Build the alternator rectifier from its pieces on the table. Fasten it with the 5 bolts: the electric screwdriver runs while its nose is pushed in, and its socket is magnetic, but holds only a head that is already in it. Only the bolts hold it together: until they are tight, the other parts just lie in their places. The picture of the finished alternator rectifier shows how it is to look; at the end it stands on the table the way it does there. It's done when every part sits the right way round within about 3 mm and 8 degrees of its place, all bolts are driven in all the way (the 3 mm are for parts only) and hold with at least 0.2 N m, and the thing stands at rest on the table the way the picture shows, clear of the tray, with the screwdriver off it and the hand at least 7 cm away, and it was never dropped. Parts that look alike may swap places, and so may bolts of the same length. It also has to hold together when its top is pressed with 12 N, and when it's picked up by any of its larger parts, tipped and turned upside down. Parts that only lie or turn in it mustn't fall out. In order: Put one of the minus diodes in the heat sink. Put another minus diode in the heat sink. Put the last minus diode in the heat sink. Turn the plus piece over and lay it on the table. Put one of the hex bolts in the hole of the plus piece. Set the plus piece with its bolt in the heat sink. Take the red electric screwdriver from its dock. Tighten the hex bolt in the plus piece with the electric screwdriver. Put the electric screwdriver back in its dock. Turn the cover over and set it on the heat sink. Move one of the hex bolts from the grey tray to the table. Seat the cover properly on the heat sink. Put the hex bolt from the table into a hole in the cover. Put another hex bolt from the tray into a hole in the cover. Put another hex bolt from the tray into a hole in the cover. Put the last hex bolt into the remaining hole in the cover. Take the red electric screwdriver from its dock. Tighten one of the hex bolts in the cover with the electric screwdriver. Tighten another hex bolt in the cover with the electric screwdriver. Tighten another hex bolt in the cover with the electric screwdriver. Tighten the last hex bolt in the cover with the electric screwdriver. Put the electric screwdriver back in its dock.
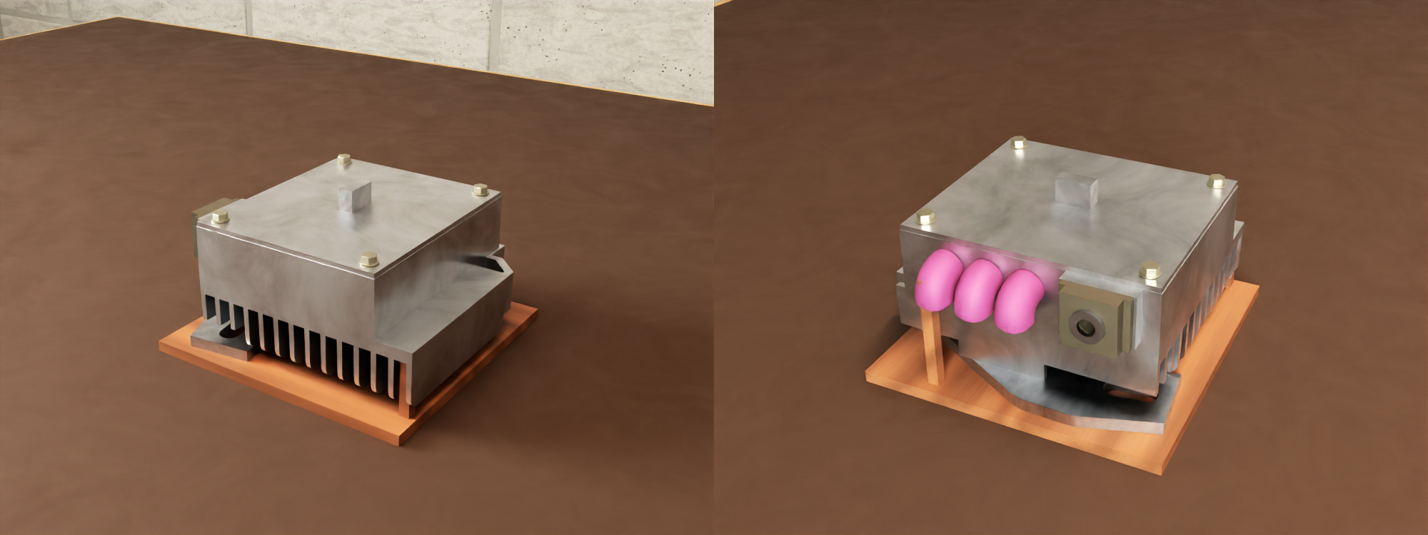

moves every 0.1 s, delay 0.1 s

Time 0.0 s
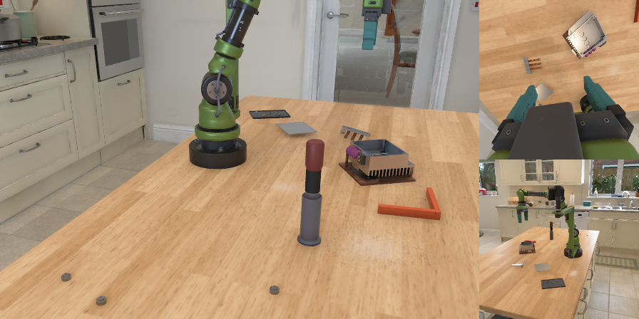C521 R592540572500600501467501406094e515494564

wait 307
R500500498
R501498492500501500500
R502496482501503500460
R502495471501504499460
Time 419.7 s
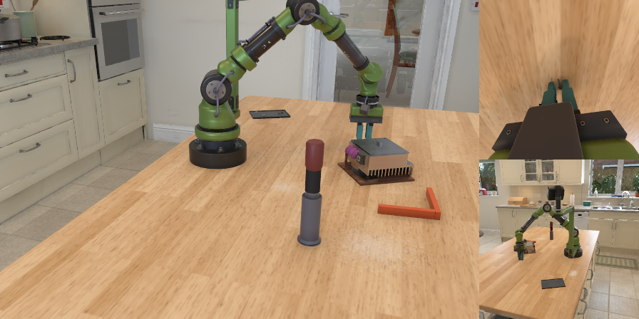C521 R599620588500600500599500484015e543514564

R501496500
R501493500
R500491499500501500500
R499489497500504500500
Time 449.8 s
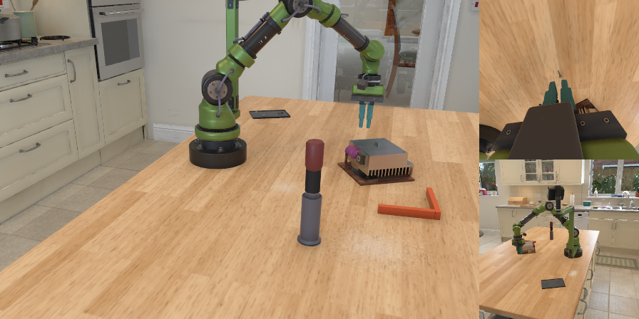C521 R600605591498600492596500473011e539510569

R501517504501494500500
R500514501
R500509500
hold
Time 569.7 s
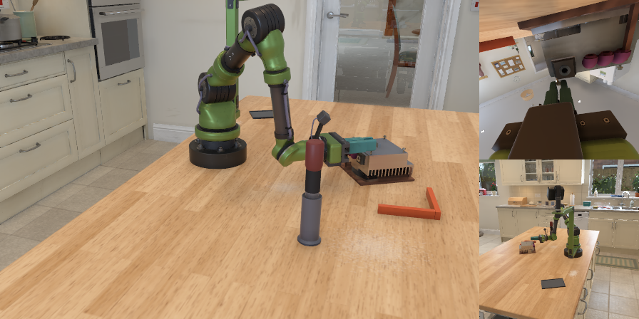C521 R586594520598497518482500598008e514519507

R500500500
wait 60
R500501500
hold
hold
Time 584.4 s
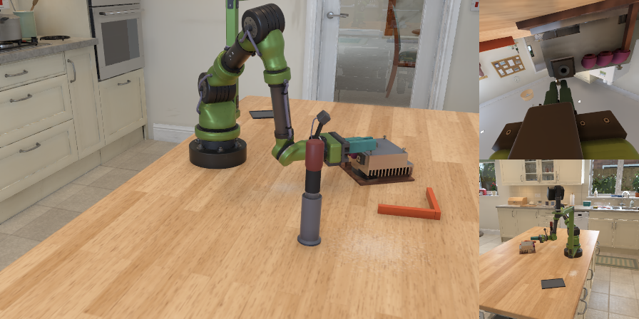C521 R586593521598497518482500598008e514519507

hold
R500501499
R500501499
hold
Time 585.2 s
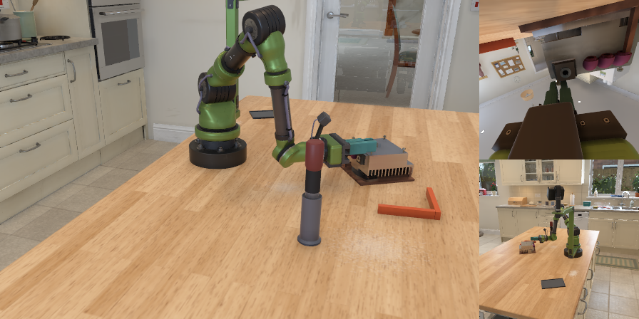C521 R587594520598497518482499598008e514520507

hold
hold
R500500501
hold
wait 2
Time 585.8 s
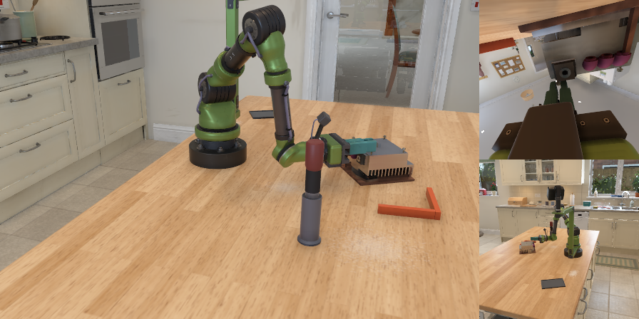C521 R587594521598497518482500598008e514520507

hold
hold
hold
R499500500
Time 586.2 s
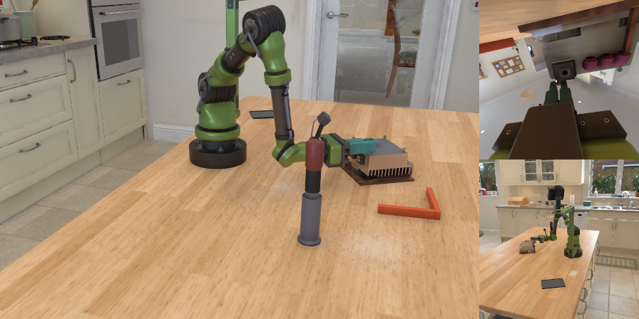C521 R587594521598497518482500598008e514520507

hold
hold
hold
hold
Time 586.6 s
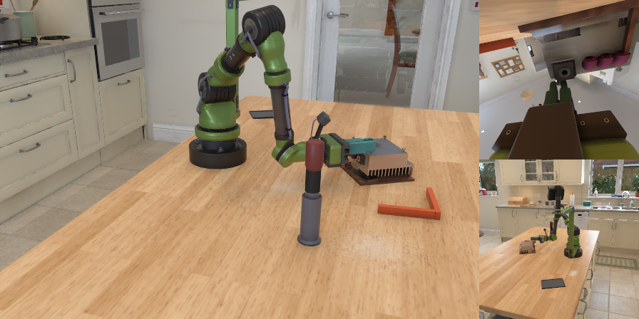C521 R586594521598497518482500598008e514520507

hold
hold
hold
R500500499
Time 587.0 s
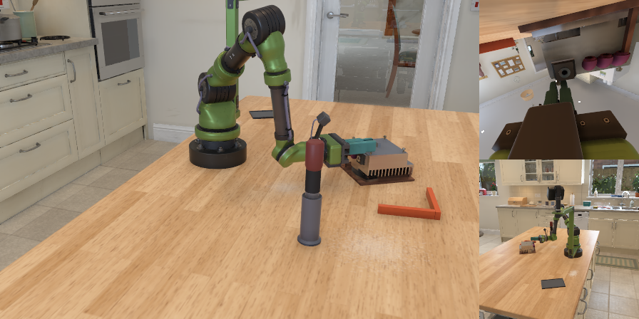C521 R586594521598497518482500598008e514520507

hold
hold
hold
hold
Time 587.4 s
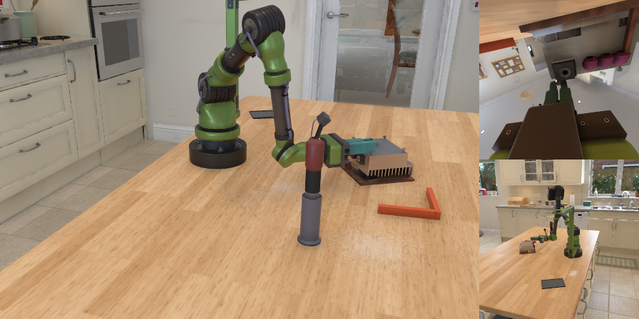C521 R586594520598497518482500598008e514520507

hold
hold
R501500501
hold
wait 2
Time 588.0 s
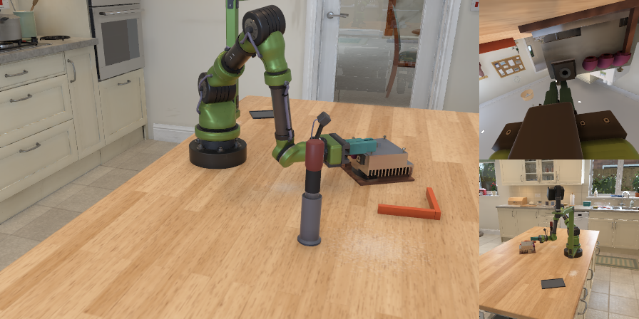C521 R587594521598497518482500598008e514520507

hold
hold
hold
R500501500
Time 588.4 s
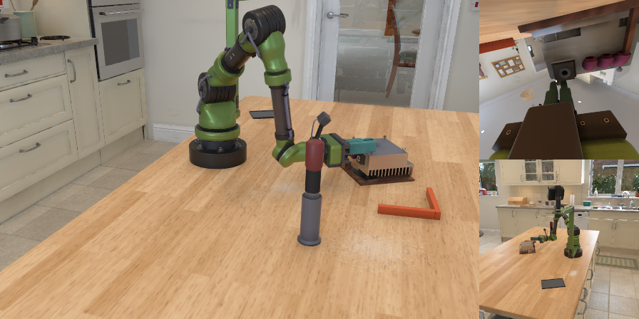C521 R587594521598497518482500598008e514520507

hold
R500502500
R500503500
R500504500
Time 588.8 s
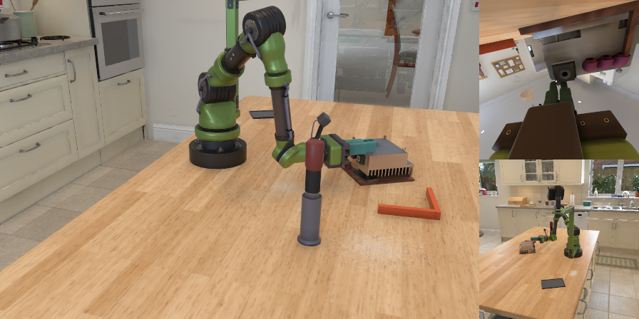C521 R587595521598497518482500598008e514520507

R500505500
R500504500
R500503500
hold
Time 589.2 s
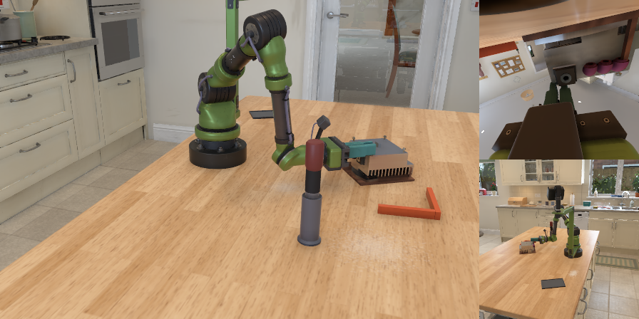C521 R587596521598497518482500598008e515522506

hold
hold
hold
hold
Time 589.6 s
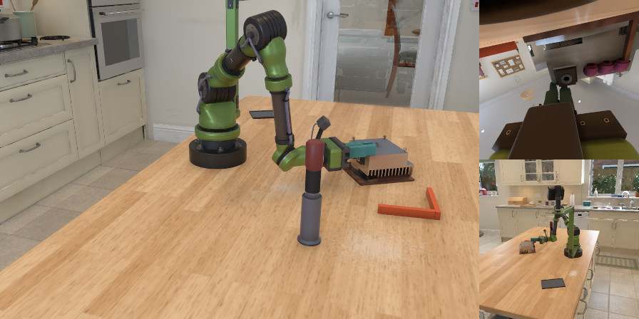C521 R587597520598496518482500598008e515523505

R499501501500500501514
R499501501500500501511
hold
R499501501500499500500
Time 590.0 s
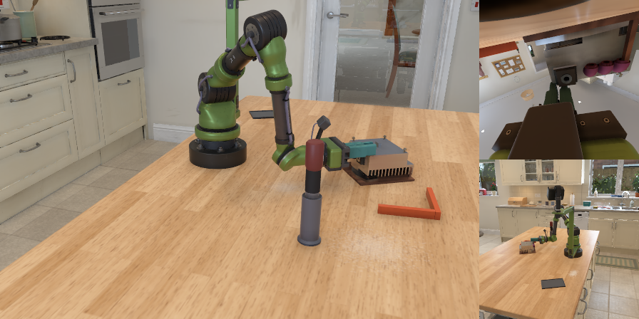C521 R587597520598497518482500598009e515522505

R499501500
hold
hold
hold
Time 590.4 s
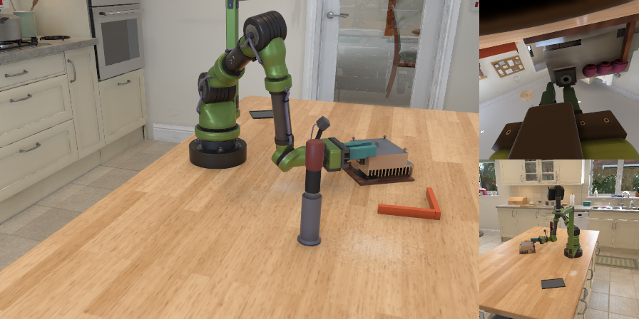C521 R586597521598497518482500598019e515523505

hold
hold
hold
hold
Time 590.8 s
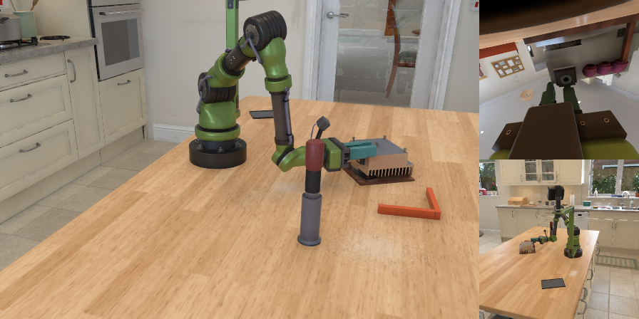C521 R586597521598497518482500598019e515523505

hold
hold
hold
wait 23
R500498500
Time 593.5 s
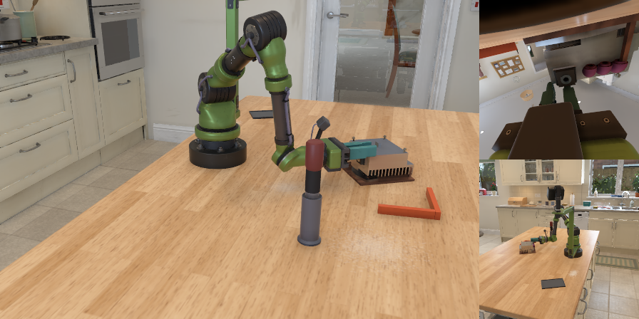C521 R586597521598497518482500598019e515523505

R500496500
R500492500
R500488499
R499485498498499500500
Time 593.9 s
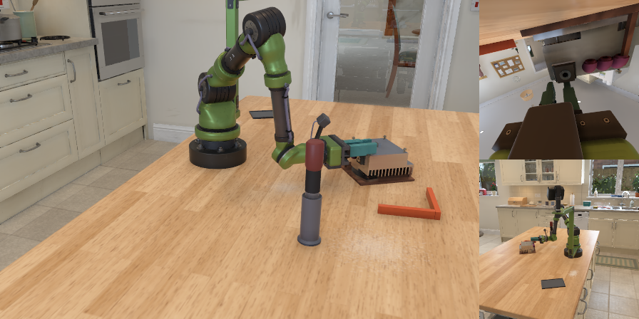C521 R586594521598497518482500598019e514521506

R496482496495496499533
R493477491491492499500
R490474487487489499500
R487473484483486498500
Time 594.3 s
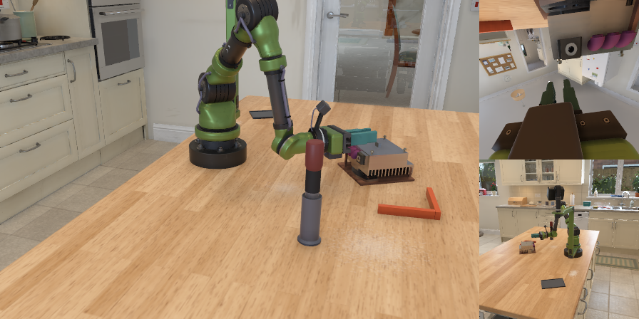C521 R584586518596498527474510596024e511513511

R486474482481485498500
R485475481480484499500
R484476480478484500500
R483478478477484500500
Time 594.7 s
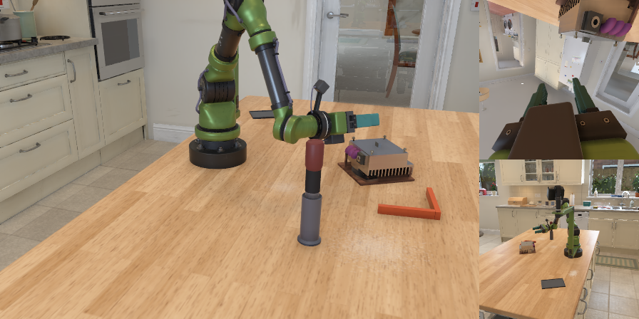C521 R579576511589506545456533584052e503506517

R483480477477484500500e495494508
R483482477477484501500
R482483477476485502500
R481485476476486503500
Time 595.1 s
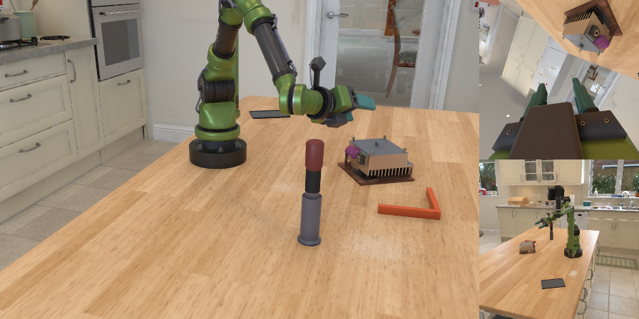C521 R570566500574529560437559550052e500502521

R481486475477486504500e500498503
R482488473477486505500
R482490471477486506500
R480492469477487507500
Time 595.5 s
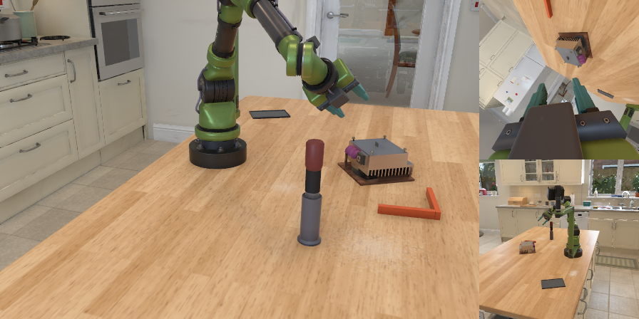C521 R562560489558555560425565513052e499501522

R479493468477488508500
R478494467477489510500
R477497465477491512500
R476500463478493514500
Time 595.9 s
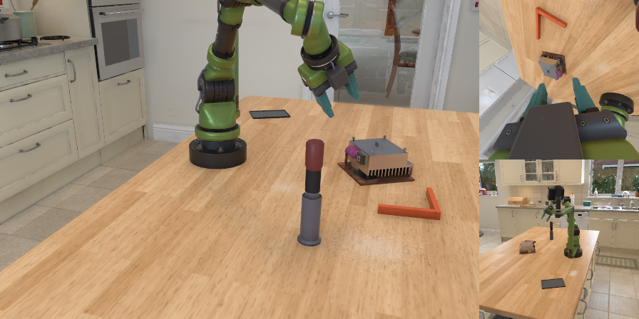C521 R552557475539580545418552478052e499502521

R475502461478494516500
R474505460478497517500
R475507460479499517500
R480510466482501514500
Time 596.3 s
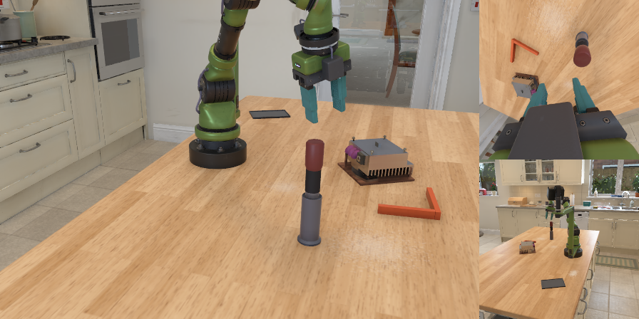C521 R541558458515597518411521460052e502503520

R486512473486502511500
R492510483492501507500
R497507492496500503500
R499504497
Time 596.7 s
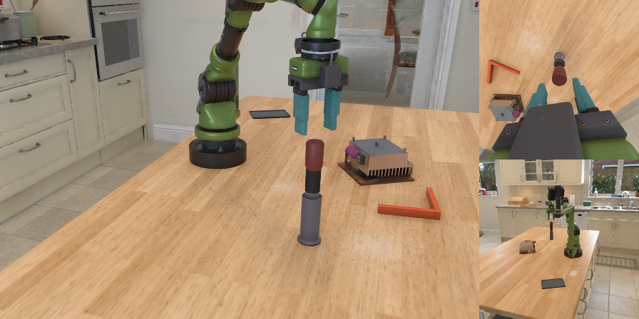C521 R536562449501600501409502460052e505504519

R500501499500501500500
hold
R500500500500500500500
hold
hold
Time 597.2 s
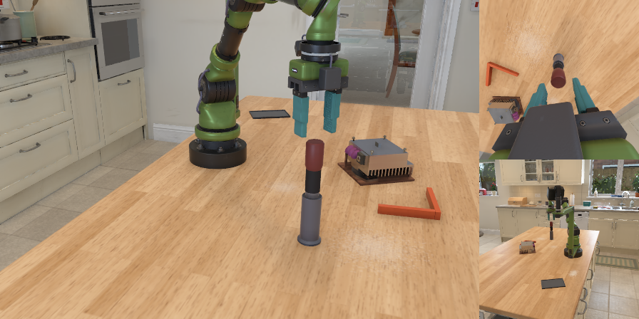C521 R536563448501600500408501460052e505504519

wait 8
R500501500
R500503500
R500506500
R500512500
R500517500
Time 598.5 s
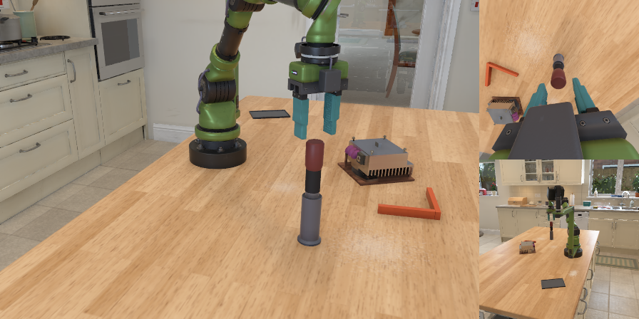C521 R536564448501600500408501460052e505504519

R500521500
R500523500
R500524501
R500524501
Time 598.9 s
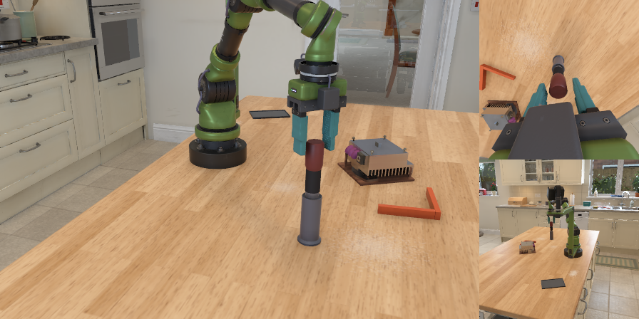C521 R535573448501600500408501460052e505505519

R500523500
R500521500
R500516500
R500510500
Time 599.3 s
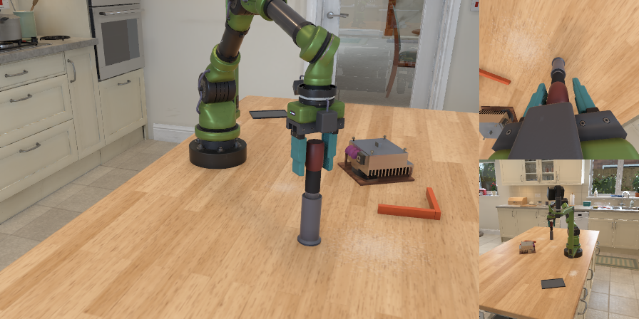C521 R535582448501600500408501460052e506506517

R500505500
hold
hold
R500499500500500500460
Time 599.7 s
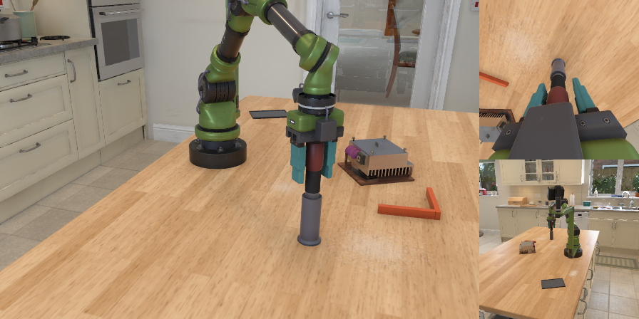C521 R535586448501600500408501460052e506507517

R500499500500500500460
R500500500500500500460
hold
R500500500500500500460
R500500500500500500464
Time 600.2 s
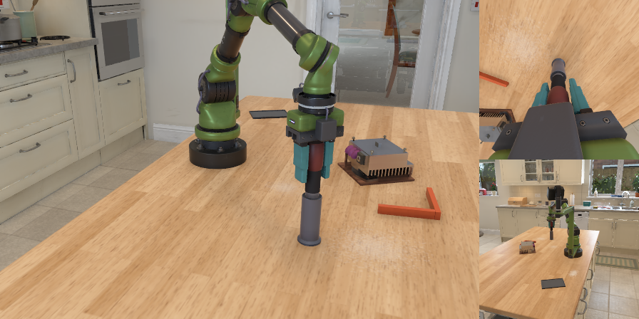C521 R536586448501600500408501460035e506507517

hold
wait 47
R498499499
R499496499
R499491499
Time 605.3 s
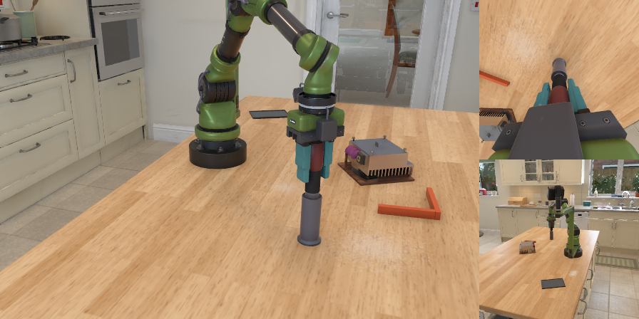C521 R536586448501600501408502460034e506507517

R499483499
R500477500
R500473500
R500471500
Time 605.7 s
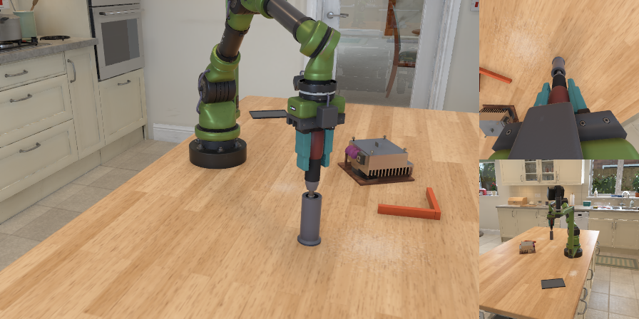C521 R536578448501600500408501460034e506506518

R500470500
R500471500
R502472504500499500500
R505474510500497500500
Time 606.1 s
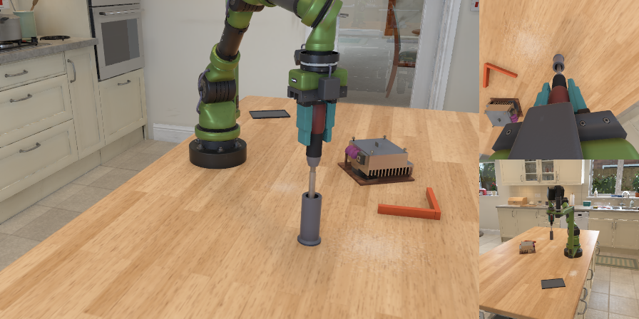C521 R535566448501600500408501460034e505504519

R510478519500495500500
R514484529500492500500
R517489539500489500500
R519492545500488500500
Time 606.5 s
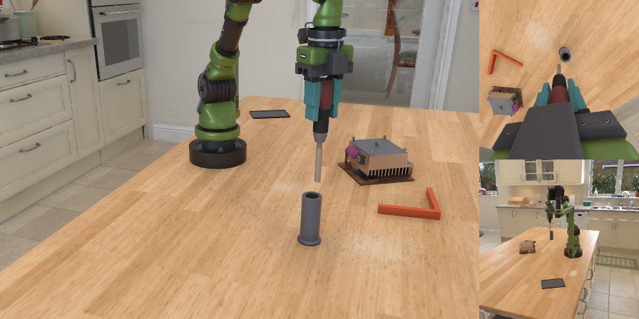C521 R540558458501600500413501451034e505500526

R521493546501487500500
R521493546501487500500
R522496547500487500500
R522498548500487500500
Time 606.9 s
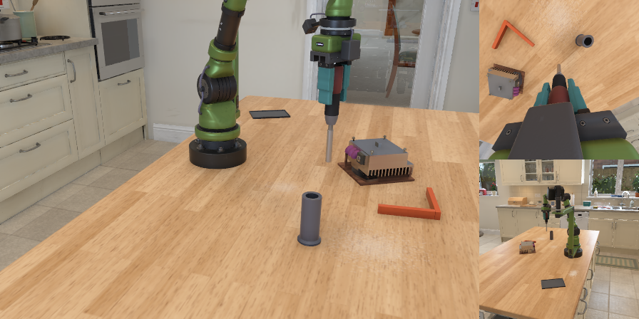C521 R549555478501600500424501435034e502494538

R521498550501487500500
R520497550501487500500
R521497549500487500500
R521498548500487500500
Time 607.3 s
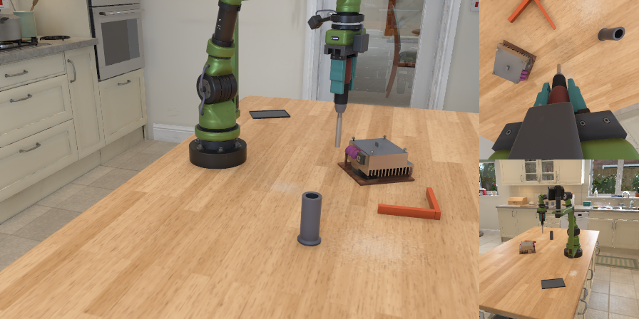C521 R559554499501600500438501422034e499491548

R521500548500487500500
R522502549500487500500
R523504549500487500500
R522506548501487500500
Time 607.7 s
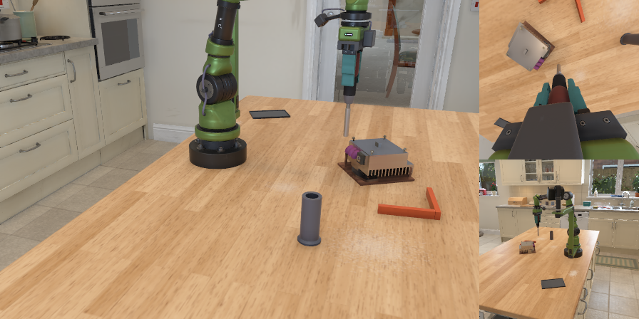C521 R568555520500600500455500411034e498490554

R521508546501487500500
R518509543500488500500
R514509534500491500500
R510509524500494499500
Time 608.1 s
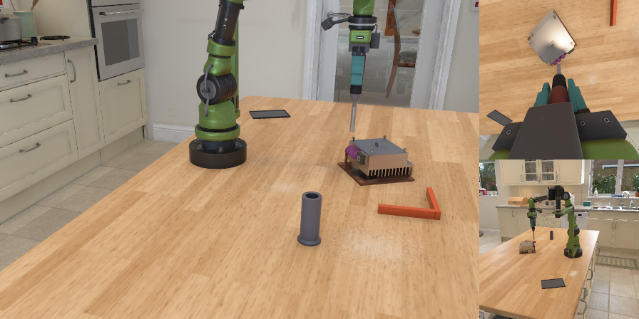C521 R577559540500600500472500404034e501490555

R506507513500496499500
R503505506
hold
hold
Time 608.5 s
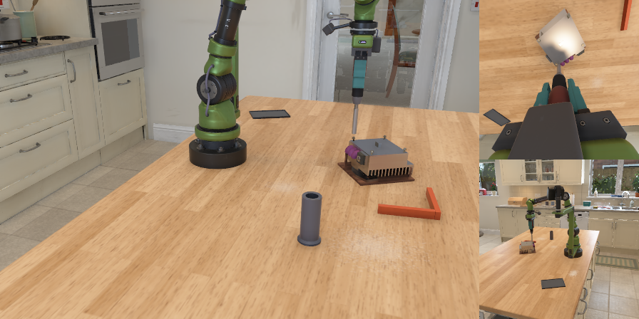C521 R579562545501600500476500403034e503491556

hold
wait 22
R501500501
R501500503
R501502505
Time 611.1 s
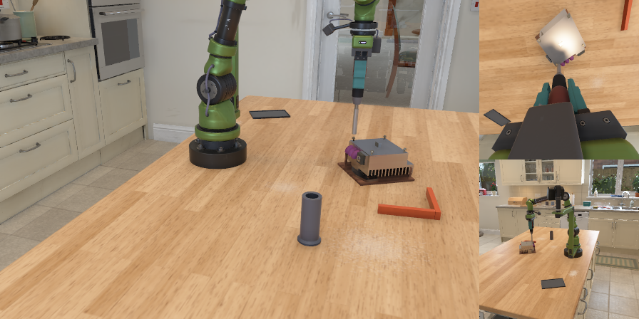C521 R580562545501600500476500403034e503491555

R500504505
R500505504
R500504502
hold
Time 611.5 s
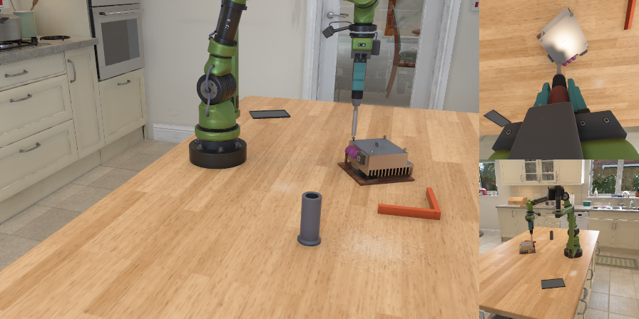C521 R580564547501600500476500403034e504491556

R500501500
hold
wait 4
R501500500
R501501500
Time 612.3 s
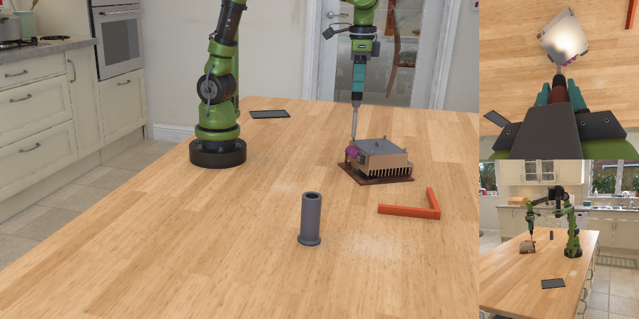C521 R580565547501600500476500403034e504491556

R500501500
R500502500
R500502500
R500503500
